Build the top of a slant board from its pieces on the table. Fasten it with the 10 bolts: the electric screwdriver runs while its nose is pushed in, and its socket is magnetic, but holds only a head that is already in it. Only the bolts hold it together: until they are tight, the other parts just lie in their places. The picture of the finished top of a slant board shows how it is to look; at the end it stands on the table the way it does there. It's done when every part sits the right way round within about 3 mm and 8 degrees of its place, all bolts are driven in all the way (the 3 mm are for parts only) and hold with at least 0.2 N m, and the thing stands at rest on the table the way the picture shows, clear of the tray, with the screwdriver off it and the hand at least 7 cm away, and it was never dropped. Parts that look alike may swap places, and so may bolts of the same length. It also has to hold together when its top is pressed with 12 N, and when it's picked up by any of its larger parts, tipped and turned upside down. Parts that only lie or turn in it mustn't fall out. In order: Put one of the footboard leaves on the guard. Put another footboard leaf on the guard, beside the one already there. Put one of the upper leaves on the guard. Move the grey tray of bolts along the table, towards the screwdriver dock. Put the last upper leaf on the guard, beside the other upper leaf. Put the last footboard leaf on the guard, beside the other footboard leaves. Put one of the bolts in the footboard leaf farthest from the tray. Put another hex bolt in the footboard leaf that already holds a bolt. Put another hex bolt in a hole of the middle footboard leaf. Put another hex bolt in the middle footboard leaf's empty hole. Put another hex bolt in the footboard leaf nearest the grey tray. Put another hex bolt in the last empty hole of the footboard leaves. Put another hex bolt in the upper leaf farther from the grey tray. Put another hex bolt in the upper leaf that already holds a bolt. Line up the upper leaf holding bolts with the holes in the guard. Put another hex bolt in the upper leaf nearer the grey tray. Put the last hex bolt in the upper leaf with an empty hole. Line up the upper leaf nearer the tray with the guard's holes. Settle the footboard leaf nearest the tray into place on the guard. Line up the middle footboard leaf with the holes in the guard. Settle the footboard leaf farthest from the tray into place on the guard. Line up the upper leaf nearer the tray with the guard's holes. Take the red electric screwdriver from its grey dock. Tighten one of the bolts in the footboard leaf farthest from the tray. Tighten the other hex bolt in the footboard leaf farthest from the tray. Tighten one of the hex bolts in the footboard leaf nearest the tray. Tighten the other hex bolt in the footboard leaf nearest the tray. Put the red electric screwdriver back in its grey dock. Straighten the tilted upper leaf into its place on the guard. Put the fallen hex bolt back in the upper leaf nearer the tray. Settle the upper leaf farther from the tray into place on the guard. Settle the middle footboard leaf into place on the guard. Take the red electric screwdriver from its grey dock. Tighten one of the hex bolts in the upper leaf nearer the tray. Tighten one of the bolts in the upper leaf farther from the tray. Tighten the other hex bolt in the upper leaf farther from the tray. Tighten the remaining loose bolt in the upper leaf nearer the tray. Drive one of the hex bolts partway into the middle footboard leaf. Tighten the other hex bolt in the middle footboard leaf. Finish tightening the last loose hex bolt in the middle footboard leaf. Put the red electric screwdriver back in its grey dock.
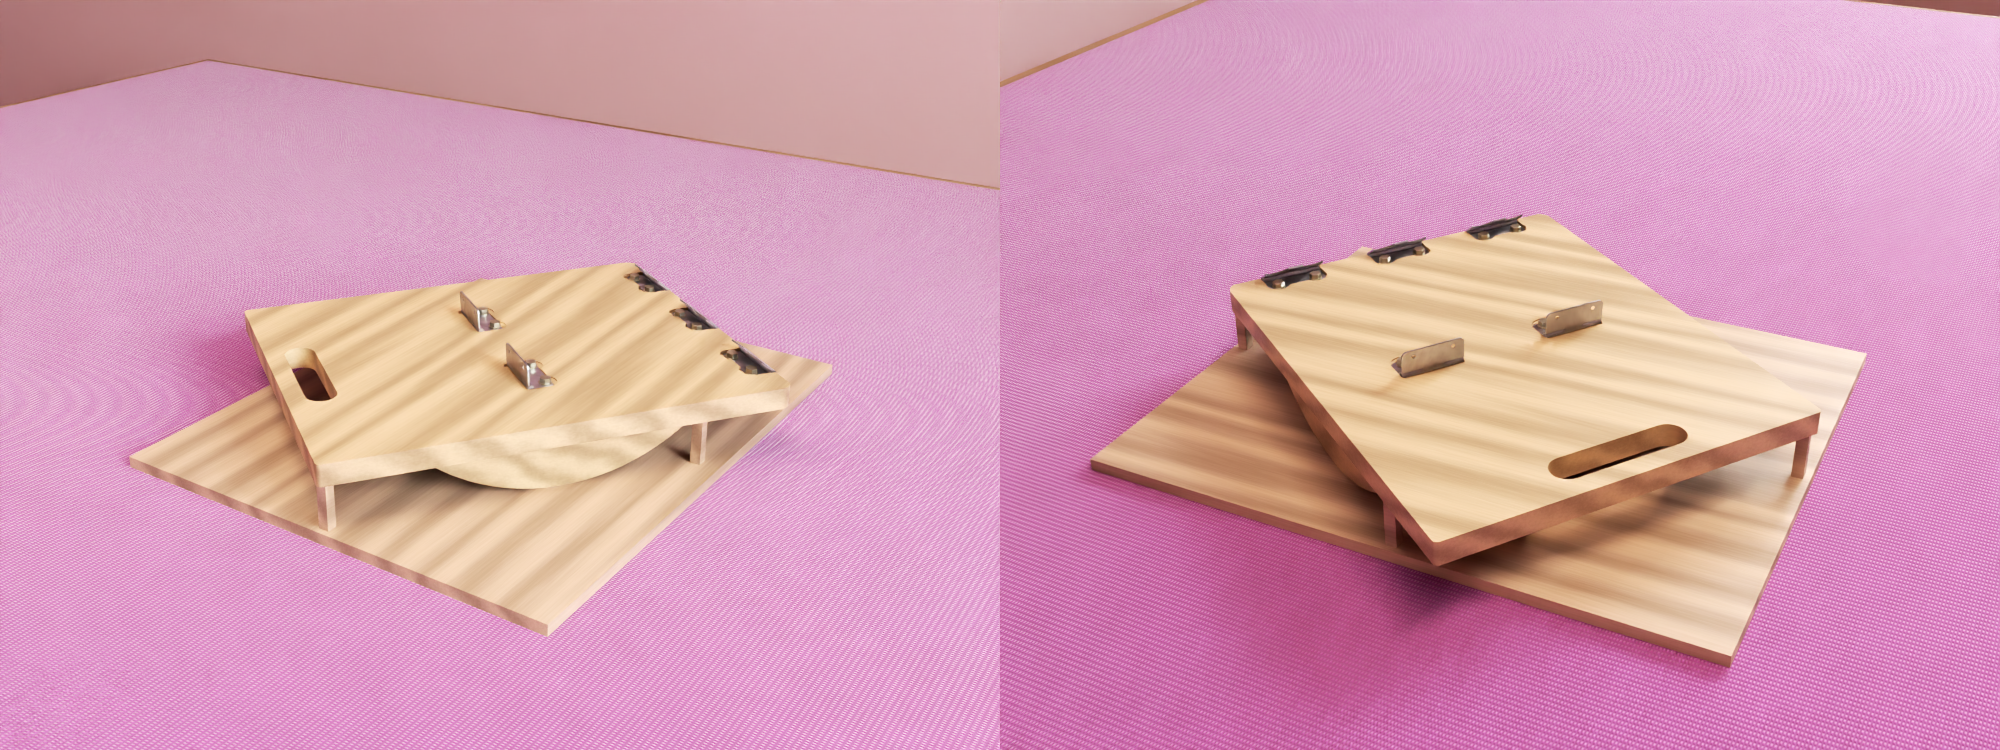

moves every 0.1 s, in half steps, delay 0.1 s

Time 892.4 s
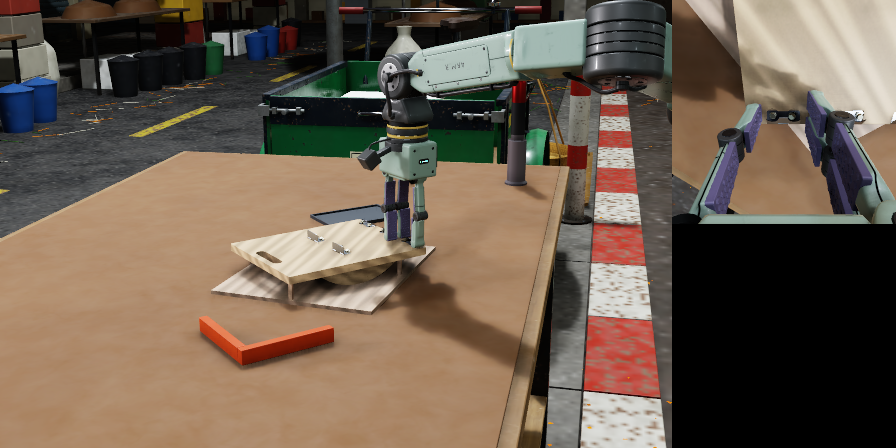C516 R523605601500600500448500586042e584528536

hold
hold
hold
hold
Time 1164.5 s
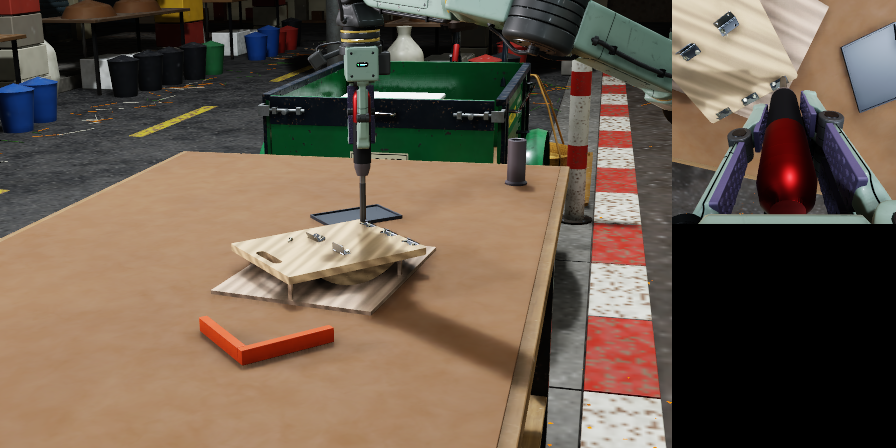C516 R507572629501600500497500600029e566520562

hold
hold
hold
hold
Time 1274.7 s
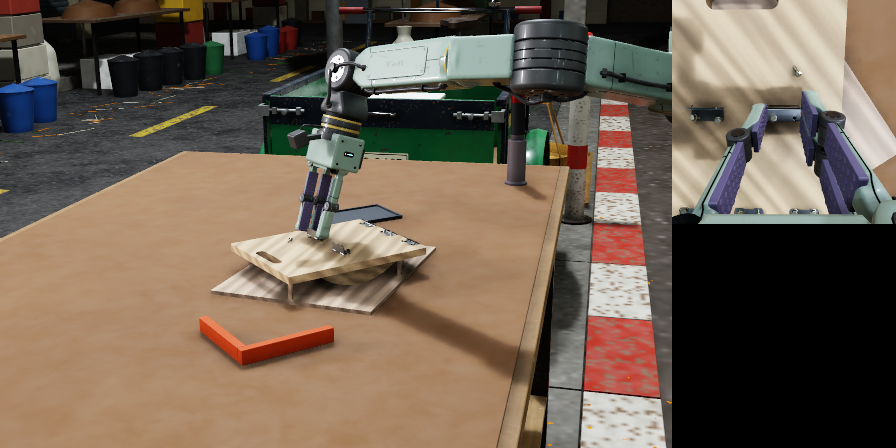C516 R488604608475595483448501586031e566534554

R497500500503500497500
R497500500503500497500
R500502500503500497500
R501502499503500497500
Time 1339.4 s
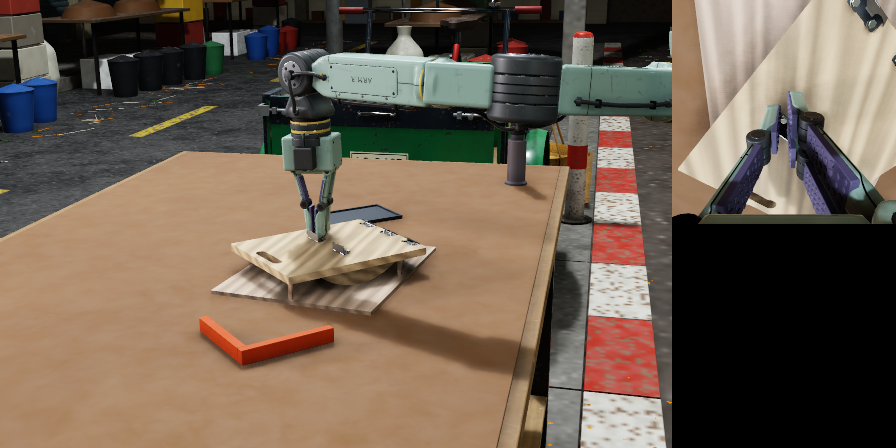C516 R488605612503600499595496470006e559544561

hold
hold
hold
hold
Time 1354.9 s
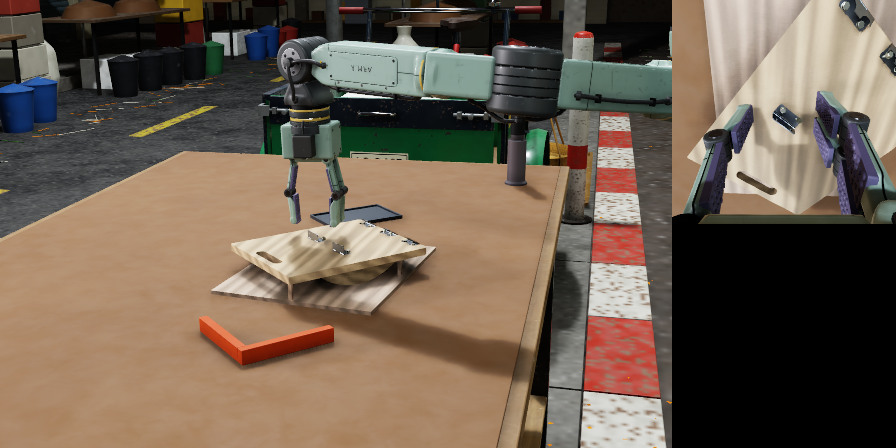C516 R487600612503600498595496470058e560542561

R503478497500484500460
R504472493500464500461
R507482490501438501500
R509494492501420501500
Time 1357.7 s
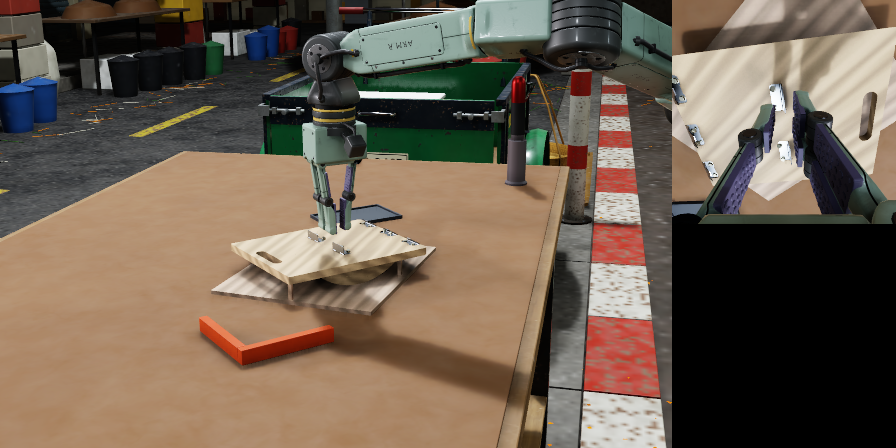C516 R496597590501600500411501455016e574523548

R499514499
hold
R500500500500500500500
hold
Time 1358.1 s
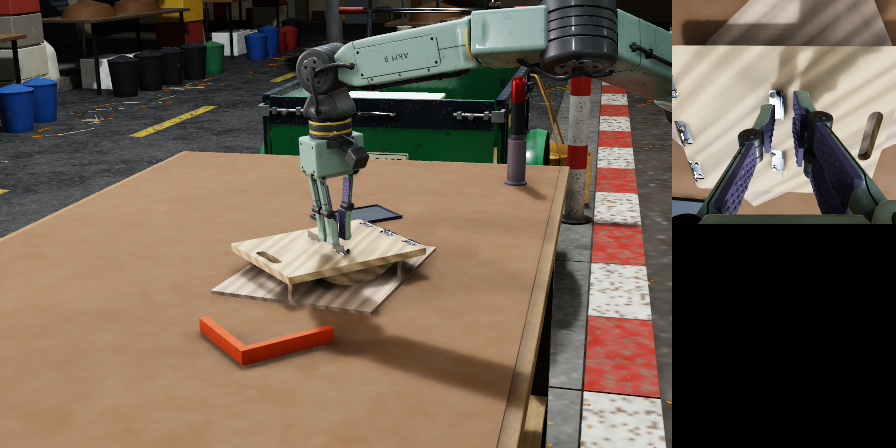C516 R496601590504600503414504448017e573525548

hold
hold
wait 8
R501506499
R501512499
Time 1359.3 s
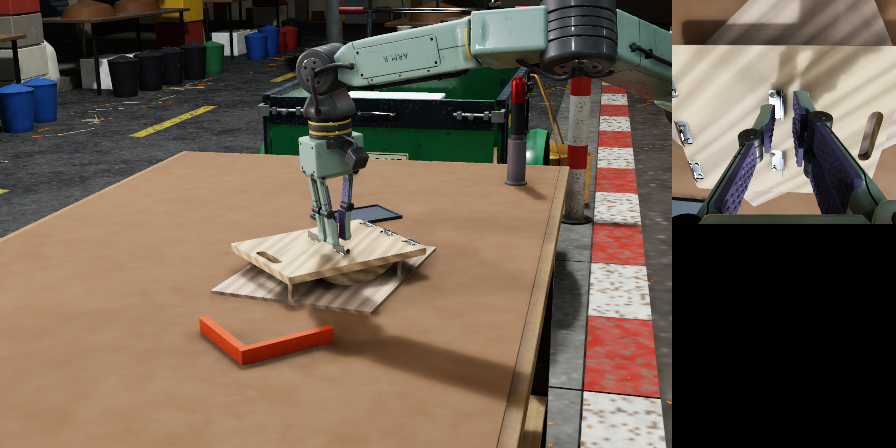C516 R496601590504600503414505448017e573525548

R500516500501500499500
R499516501
R500512500
hold
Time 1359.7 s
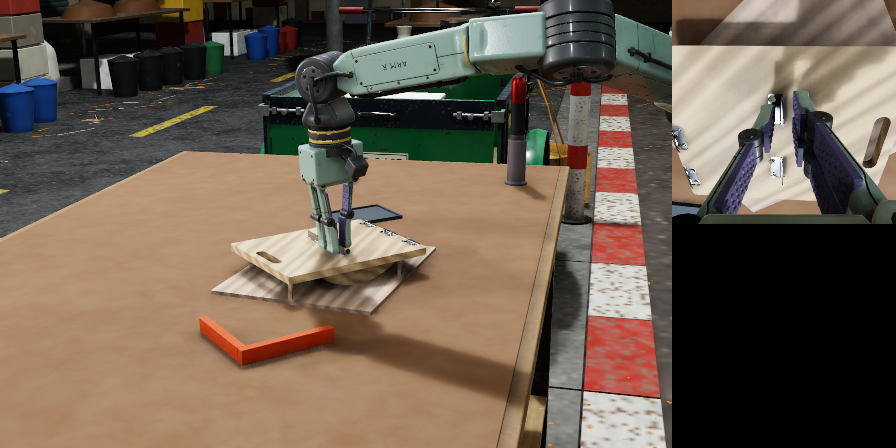C516 R496604590504600503414505448017e572527548

hold
R500498500500500500484
hold
hold
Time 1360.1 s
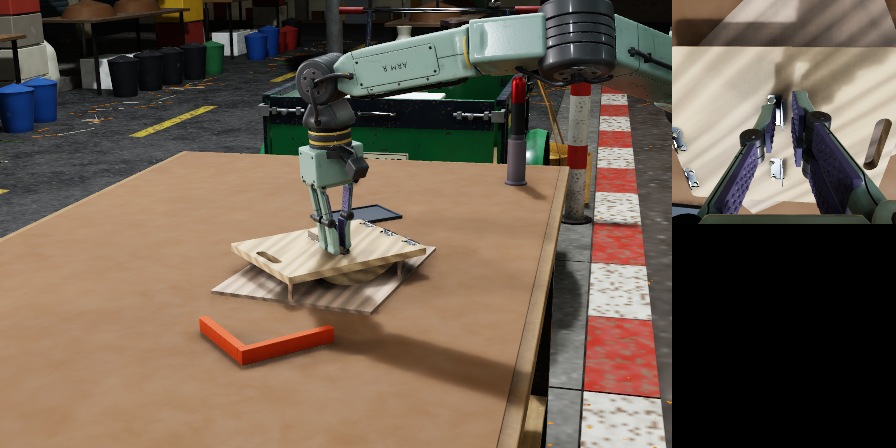C516 R496604590504600503414505448010e572527548

hold
hold
hold
hold
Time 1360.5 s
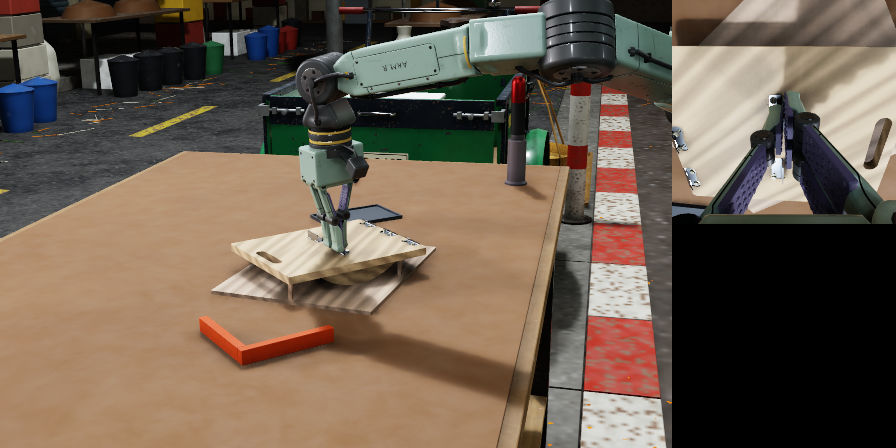C516 R496604590504600503414505448000e572527548

hold
hold
hold
hold
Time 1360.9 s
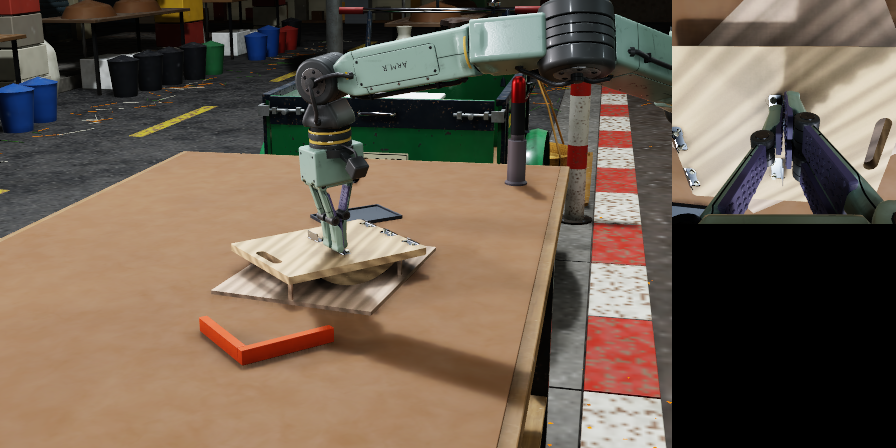C516 R496604590504600503414506448000e572527548

hold
hold
hold
hold
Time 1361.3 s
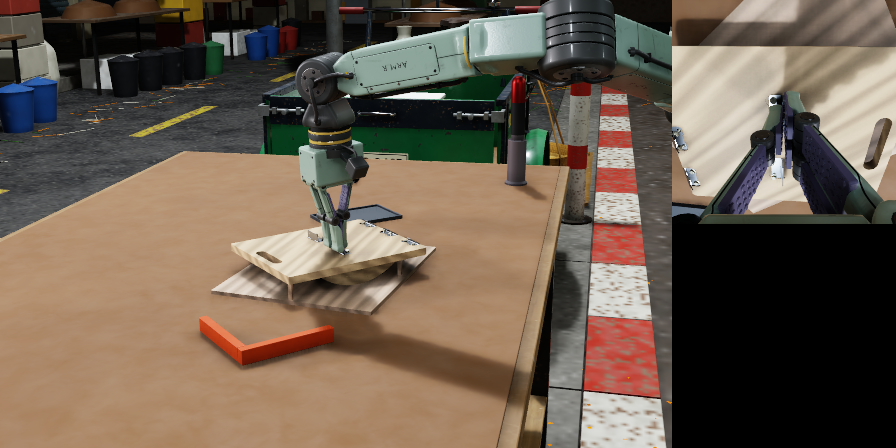C516 R496604590505600503415506448000e572527548

hold
hold
R500500500
hold
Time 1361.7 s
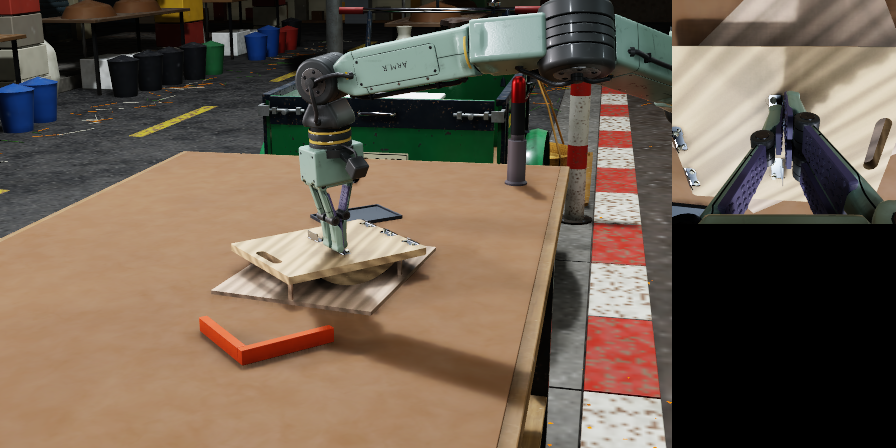C516 R496604590504600503415506448000e572527548

hold
hold
hold
hold
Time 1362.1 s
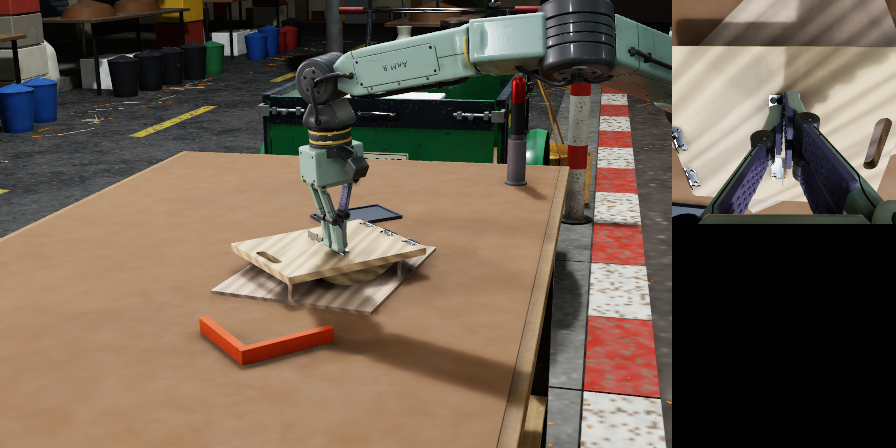C516 R496604590504600503415505448000e572527548

hold
hold
hold
R501500501
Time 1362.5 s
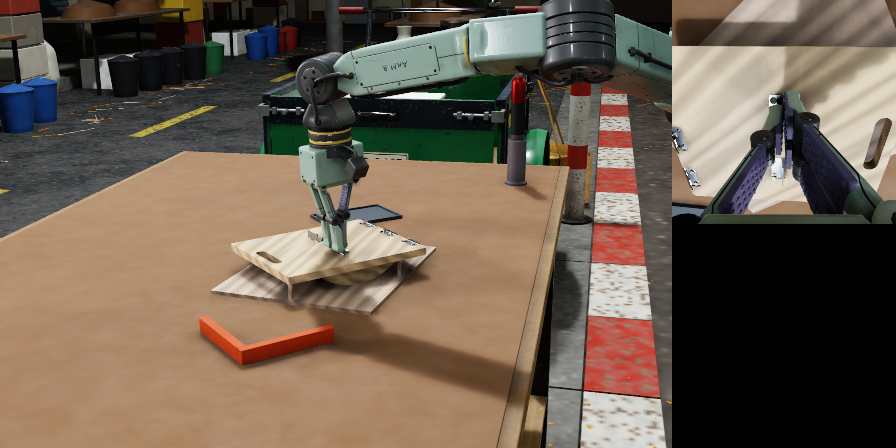C516 R496604590504600503414505448000e572527548

hold
R501500501
hold
hold
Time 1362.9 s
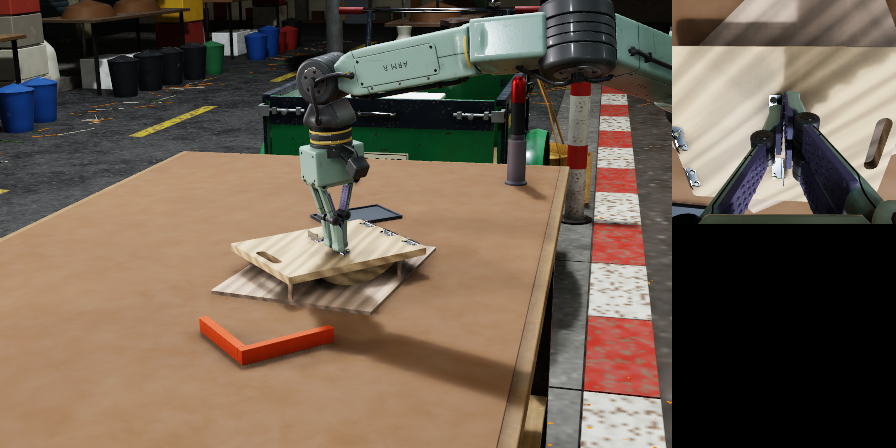C516 R496604590504600503415505448000e573527548

hold
hold
hold
hold
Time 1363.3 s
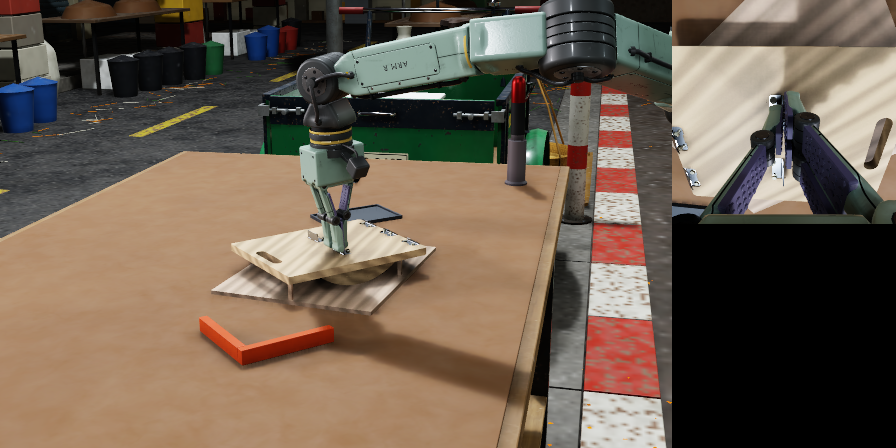C516 R496604590504600503415505448000e573527548

hold
hold
R501502501
R503500503
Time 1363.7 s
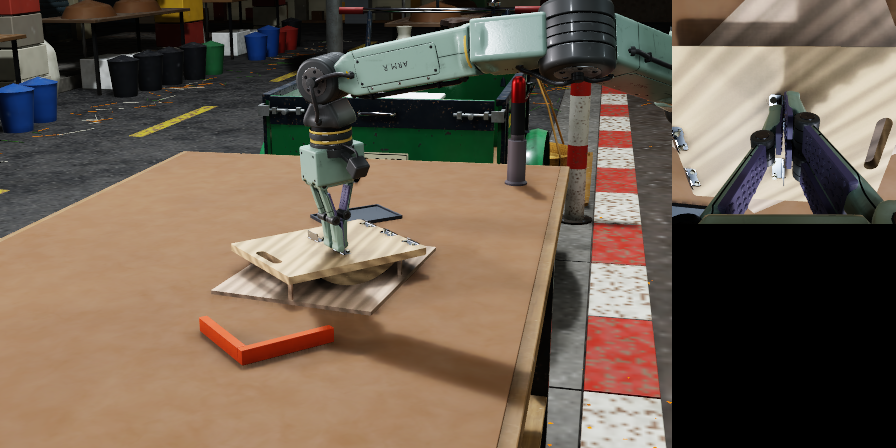C516 R496604590504600503415505448000e573527548

hold
hold
R501502501
hold
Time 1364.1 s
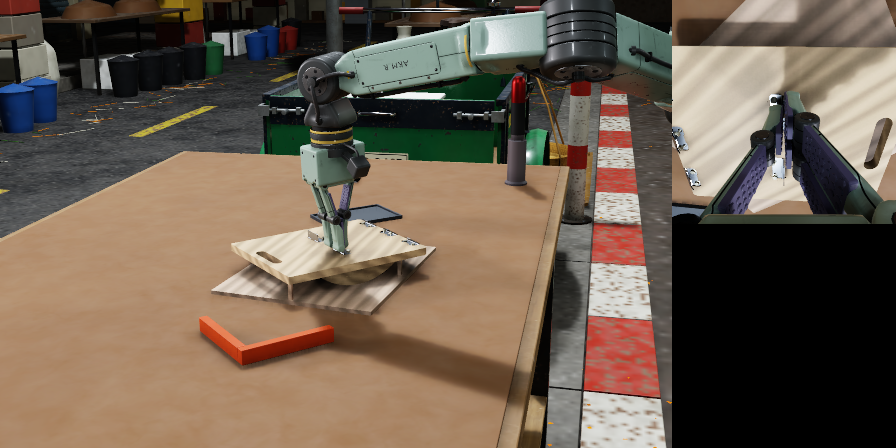C516 R496604590504600503415505448000e573527547

hold
hold
hold
hold
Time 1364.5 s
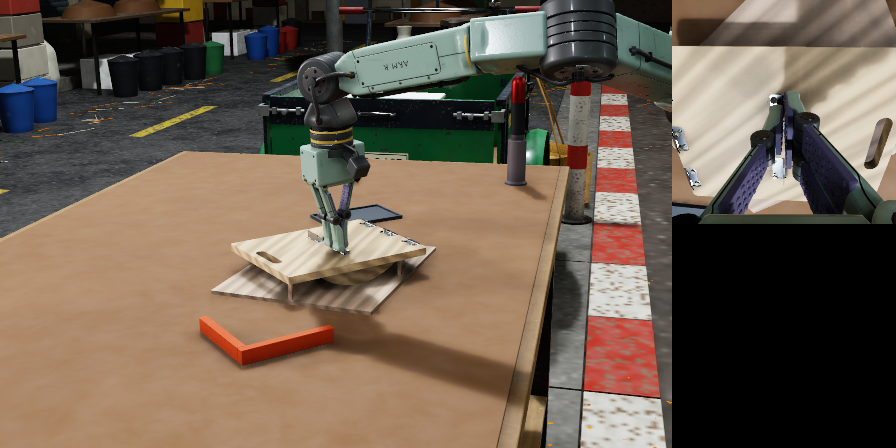C516 R496604590504600503415505448000e573527547

R501500501
R500498500
R500494500
R499492501
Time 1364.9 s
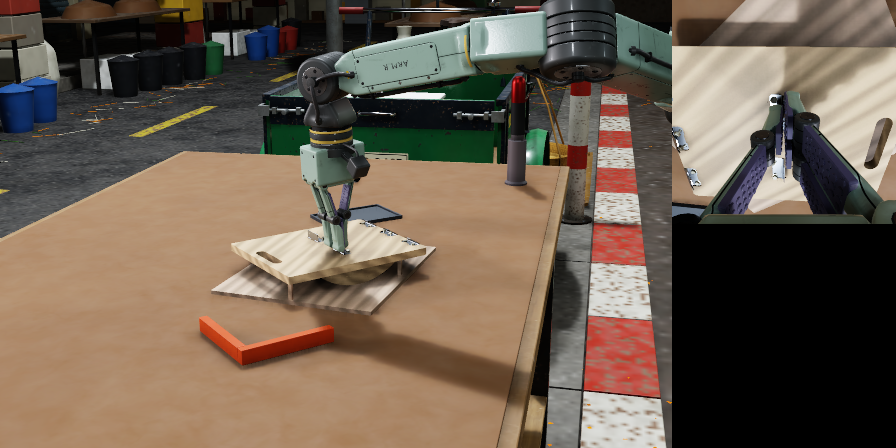C516 R496604590504600503414505448000e573527547

R499492501
hold
hold
hold
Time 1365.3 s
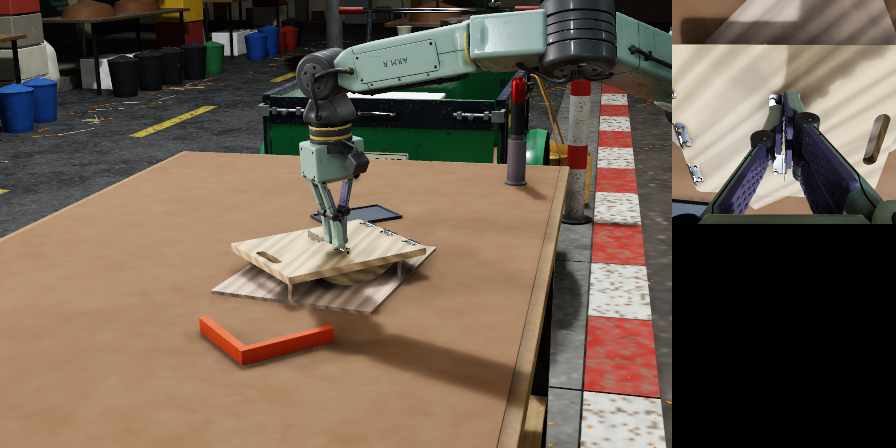C516 R496603590504600503414505449000e573526548

hold
hold
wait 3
R500500500497500500500
R501500501496500499500
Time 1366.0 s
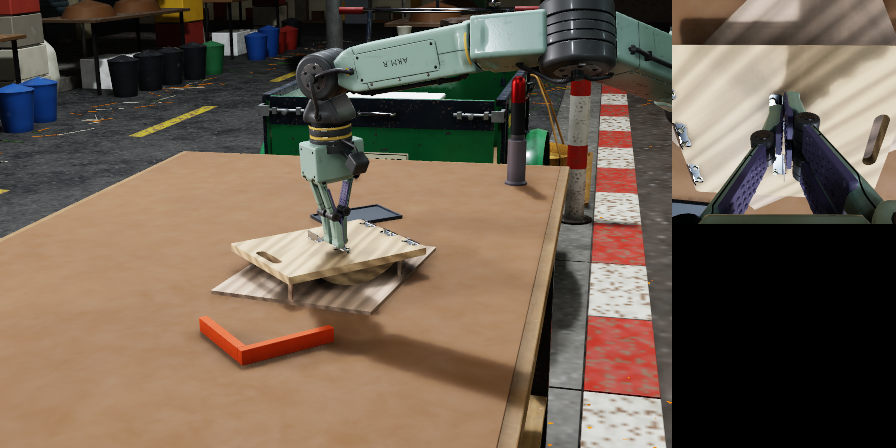C516 R496603590504600503414505448000e573526548

R501500501
hold
hold
hold
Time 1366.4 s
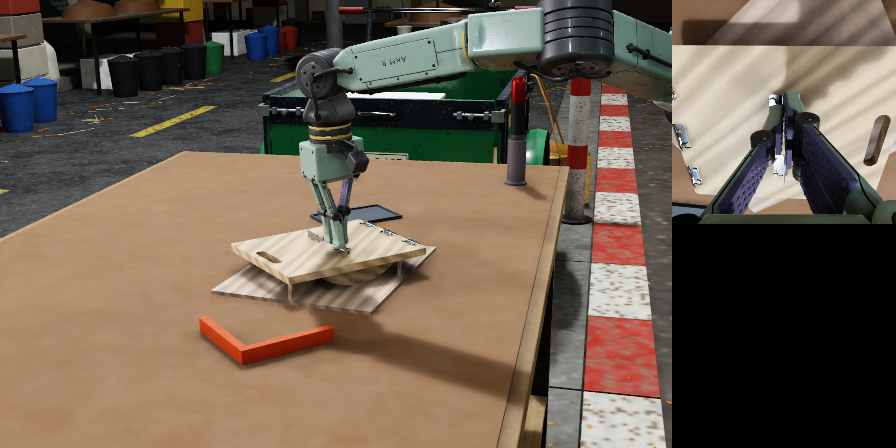C516 R496603590505600501415505448000e572526549

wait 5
R499500499501500501500
R500500497503500503500
hold
hold
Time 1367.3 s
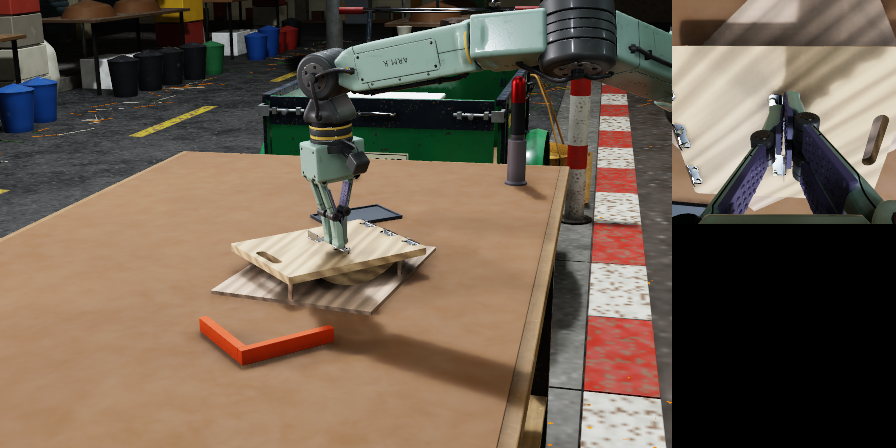C516 R496603590504600503414505448000e573526548

hold
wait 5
R500500500503500500500
R500500500504500499500
R500500500504500499500
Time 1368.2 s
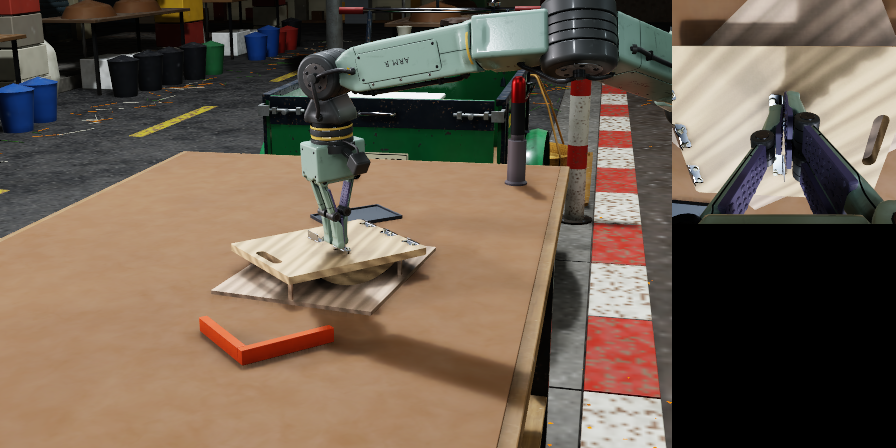C516 R496603590504600504414505449000e573526547

hold
hold
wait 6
R499500499499500499500
R497500500496500499500
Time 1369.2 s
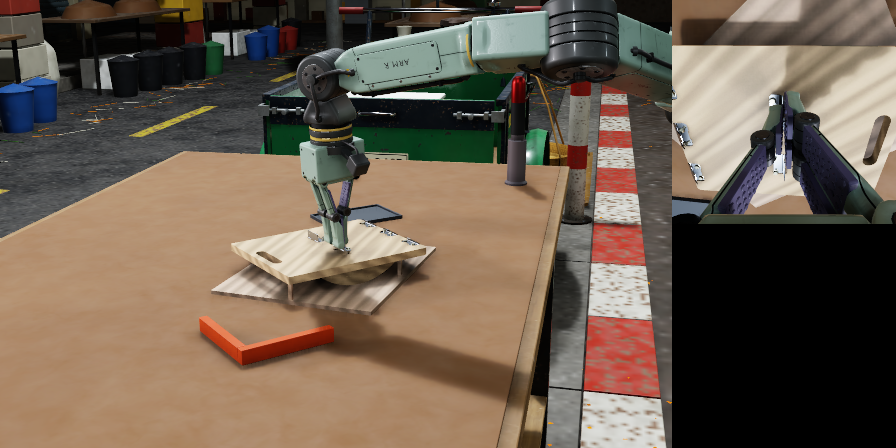C516 R496603590504600505414506449000e573527547

hold
hold
hold
hold
hold
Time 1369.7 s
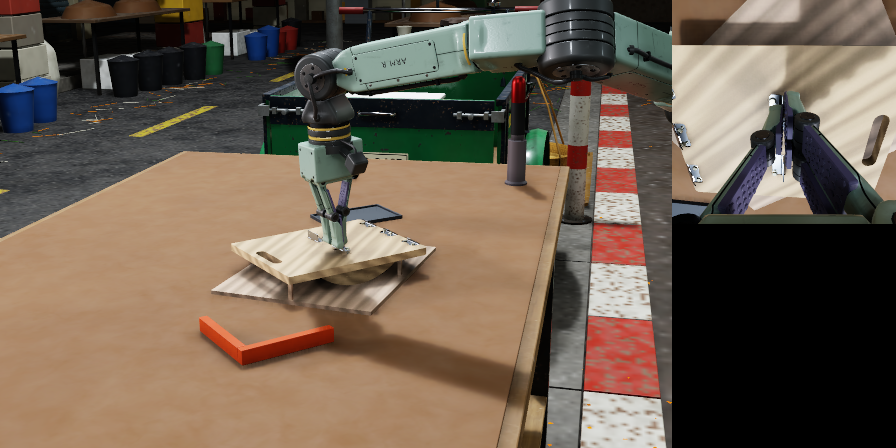C516 R496603590505600503414506448000e572527548

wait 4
R501500499503500500500
hold
R501502499
hold
hold
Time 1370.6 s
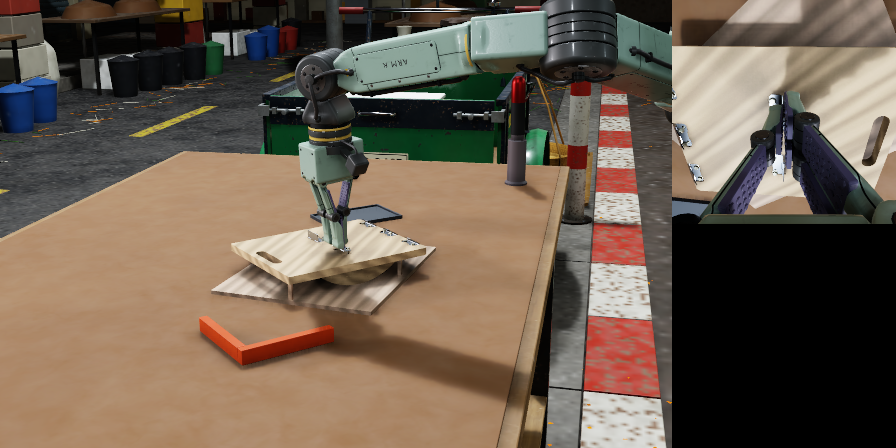C516 R496603590505600505415507449000e573527547

hold
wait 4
R501500501500500503500
hold
R501498501499500501500
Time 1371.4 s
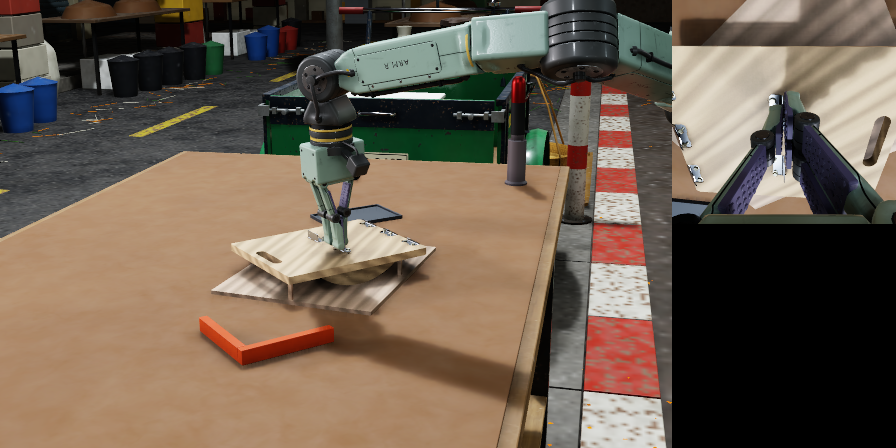C516 R496603590504600504414505449000e573527547

hold
R499500501
hold
hold
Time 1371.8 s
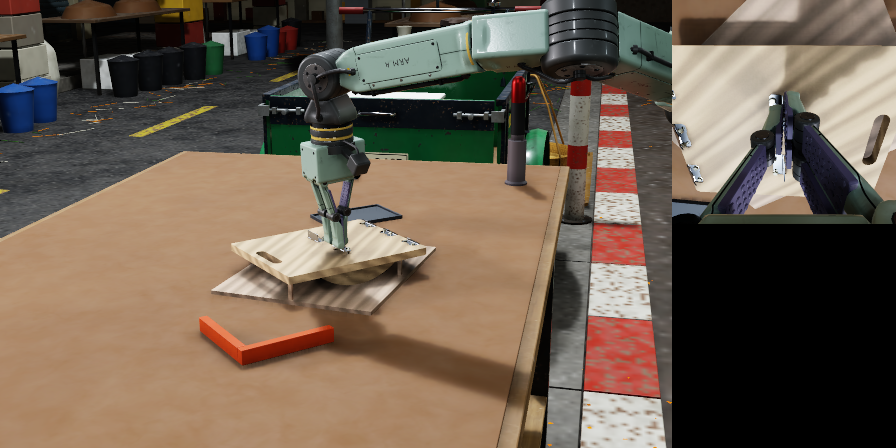C516 R496603590504600504414505449000e573526547

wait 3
R501504499
R501508499
R501510499
hold
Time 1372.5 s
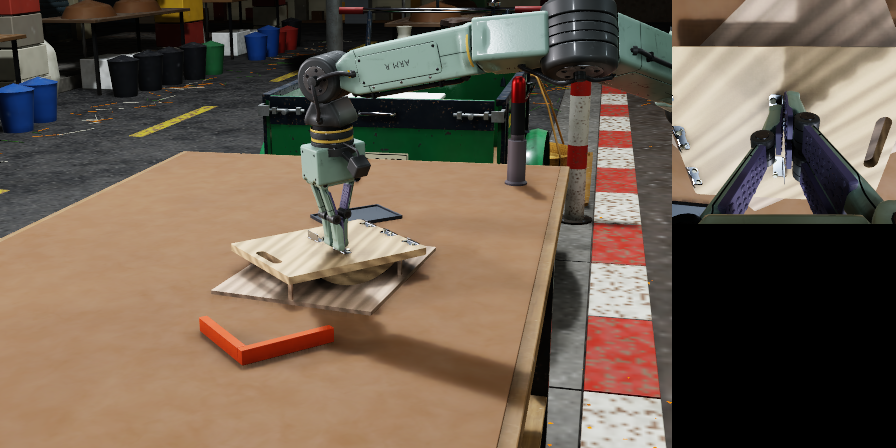C516 R496604590504600504414505449000e573527547

hold
hold
hold
hold
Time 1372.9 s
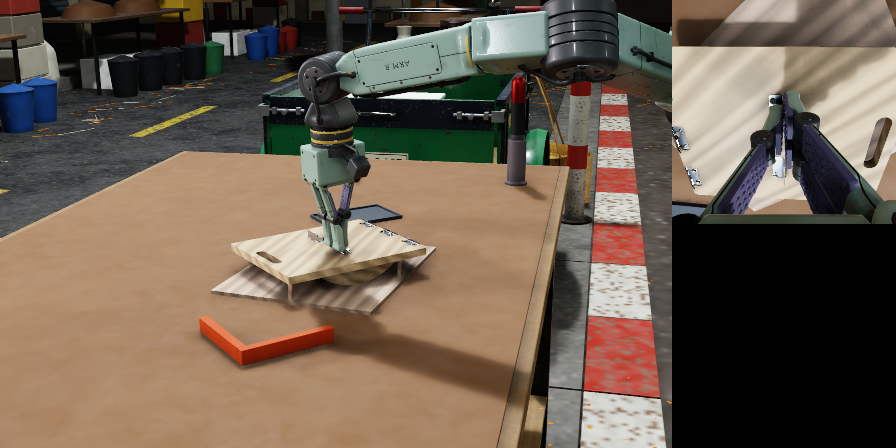C516 R496604590504600504414505449000e573527547

hold
hold
hold
R500502500501500501500
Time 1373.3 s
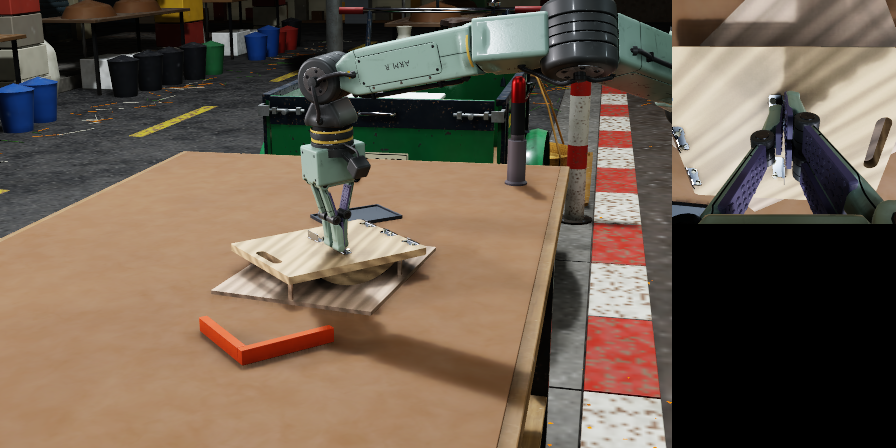C516 R496604590504600504414505449000e573527547

R500502500504500504500
hold
hold
hold
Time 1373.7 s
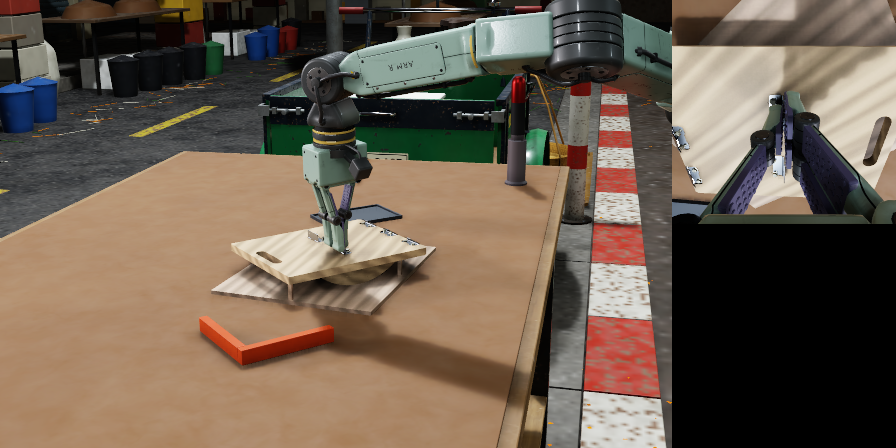C516 R496604590502600506414504449000e574527546

hold
hold
hold
hold
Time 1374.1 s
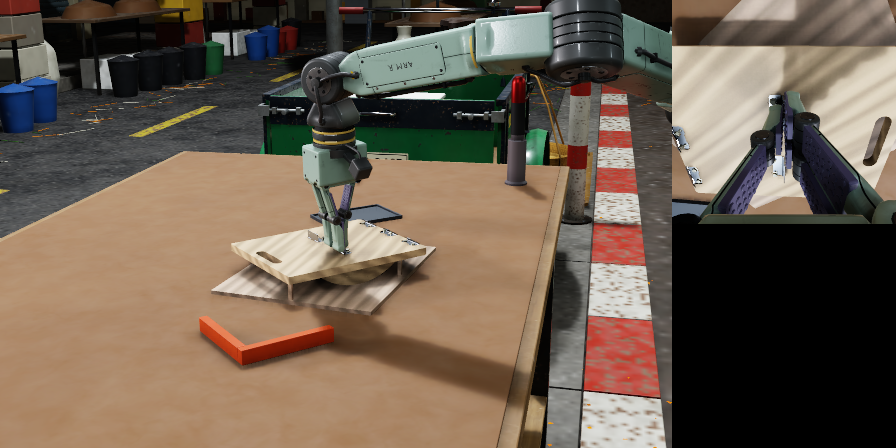C516 R496604590502600506414504449000e574527546

hold
hold
hold
hold
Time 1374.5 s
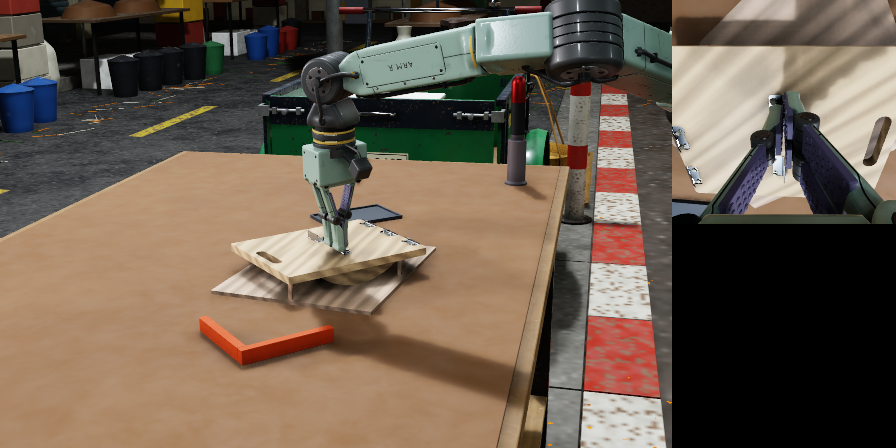C516 R496604590502600506414504449000e574527546

R500500500
R500498500
R500494500
R501494499
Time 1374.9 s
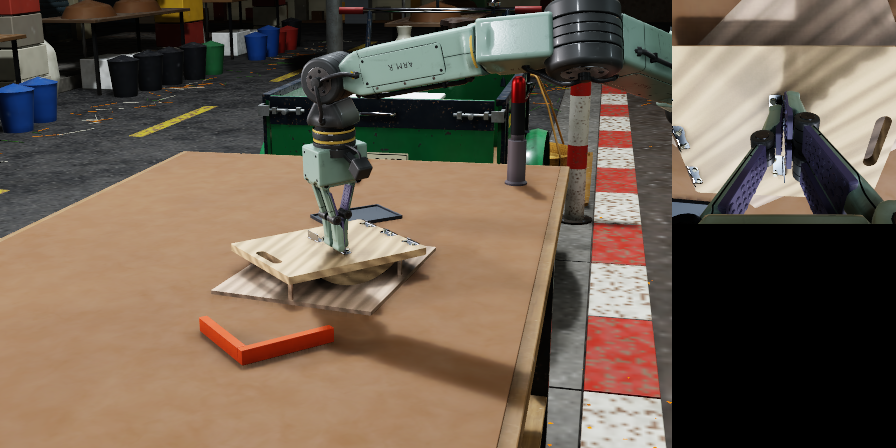C516 R496604590502600506414504449000e574527546

hold
R500498500
hold
hold
